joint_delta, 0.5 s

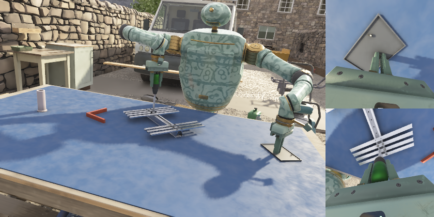R joints 118 52 -107 123 -113 98 -5, 429 -216 183, 1 0 -100, 70 -72 0, 34. L joints 75 55 -77 76 -130 93 54, 548 407 16, 0 0 -100, 88 -48 0, 7. Torso joints 257. Base. Camera 1591 231 457, -90 -31 -31, -35 93 9

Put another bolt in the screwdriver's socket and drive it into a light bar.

R501500500499501501498490 L500500500500500500500501 B500500500
